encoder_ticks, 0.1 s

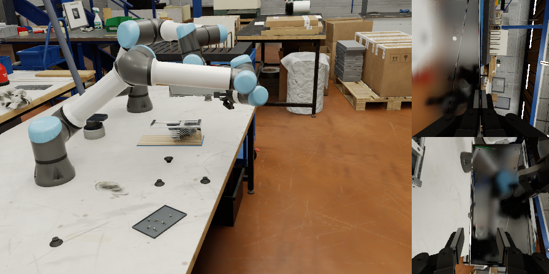R joints 11 55 42 26 32 -67, 635 32 227, -65 74 -18, -3 20 98, 44. L joints 37 44 45 16 134 78, 519 119 328, -15 97 -21, -3 21 98, 1. Camera 982 -1584 703, -24 89 -38, 97 24 -4
2168,2669,2530,2346,2410,1285,44,2465,2550,2561,2226,3568,2940,1

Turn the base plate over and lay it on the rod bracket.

2169,2665,2537,2351,2409,1286,44,2465,2550,2559,2224,3568,2941,0
